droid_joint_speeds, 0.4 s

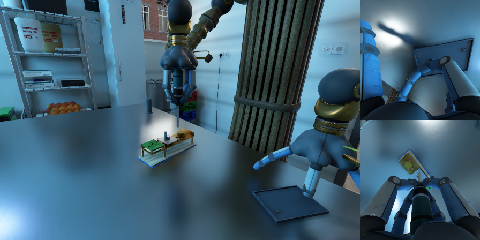R joints 20 39 -67 106 40 -116 45, 583 21 226, 1 1 -100, 96 28 1, 24, tips 0 -21 178, 21 1 178, -1 23 178, -22 -1 177. L joints 95 58 -123 110 47 -75 -141, 442 436 21, 0 0 -100, 99 15 0, 1, tips 0 10 162, 140 0 163, 0 -10 162, -139 0 162. Torso joints 474. Base. Camera 945 519 345, -57 -76 -32, -80 60 1

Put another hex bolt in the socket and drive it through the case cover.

[0.00, 0.00, 0.00, 0.00, 0.01, 0.00, 0.00, 0.95, 0.000, 0.000, 0.000, 0.000, 0.002, -0.002, 0.000, 0.000, 0.000, 0.000, 0.000, 0.000, 0.08, 0.17, -0.34, 0.29, -0.13, 0.13, 0.33, 1.00, 0.000, 0.000, 0.000, 0.000, 0.000, 0.000, 0.000, 0.000, 0.000, 0.000, 0.000, 0.000, -0.004, 0.000, 0.000, 0.000]
